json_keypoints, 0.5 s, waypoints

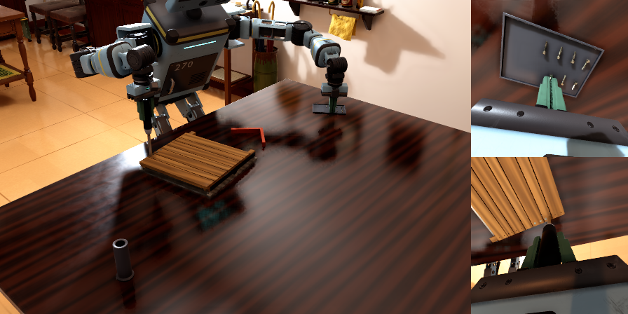R 520 -462 208, 1 -1 -100, 17 -99 1, 29. L 610 414 16, 0 0 -100, 66 75 0, 2. Base. Camera 1921 -1150 920, -69 53 -50, 61 79 0
{"right": {"points": [519.7, -461.2, 327.8, 516.2, -437.8, 207.6, 524.5, -486.3, 208.0]}, "left": {"points": [610.1, 414.4, 135.6, 617.6, 422.6, 15.6, 603.2, 406.1, 15.6]}, "base": [0.0, 0.0, 0.000]}

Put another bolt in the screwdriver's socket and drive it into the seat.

{"right": {"points": [520.3, -432.7, 361.1, 519.4, -423.3, 241.1, 522.9, -443.0, 241.2]}, "left": {"points": [602.9, 399.9, 169.0, 614.6, 395.8, 49.1, 595.8, 382.9, 49.9]}, "base": [0.0, 0.1, 0.000]}
